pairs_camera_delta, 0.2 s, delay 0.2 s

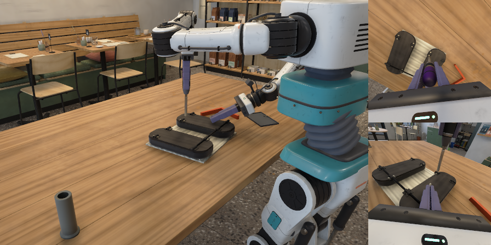R 124 -15 1288, -89 43 13, -6 -40 91, 2. L 7 -154 1252, -1 92 40, -7 -40 91, 32. Base. Camera 565, 0 -92 -40

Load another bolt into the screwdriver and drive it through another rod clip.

R: position x=+0 y=+9 z=+5 grip=-1 | L: position x=+0 y=-1 z=+0 grip=-32 | base forward=+0 left=+0 turn_left=+0.0
